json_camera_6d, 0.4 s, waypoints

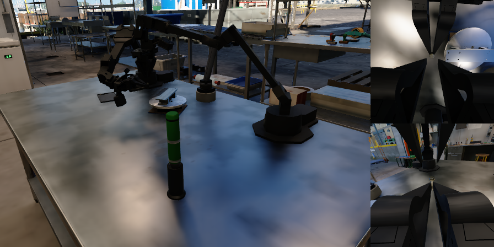R -161 -149 1092, 93 25 -26, -34 39 -86, 3. L -150 -194 1068, 3 92 40, 35 -38 86, 18. Camera 438, -3 -92 -40
{"right": {"position": [-0.161, -0.149, 1.092], "rotation": [0.111, -0.887, -0.449, -0.338, 0.391, -0.856], "gripper": 0.003}, "left": {"position": [-0.150, -0.194, 1.068], "rotation": [-0.937, -0.111, 0.331, 0.348, -0.383, 0.856], "gripper": 0.018}}

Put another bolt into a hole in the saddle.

{"right": {"position": [-0.160, -0.148, 1.091], "rotation": [0.109, -0.887, -0.449, -0.343, 0.390, -0.854], "gripper": 0.000}, "left": {"position": [-0.150, -0.167, 1.080], "rotation": [-0.937, -0.111, 0.331, 0.348, -0.383, 0.856], "gripper": 0.018}}
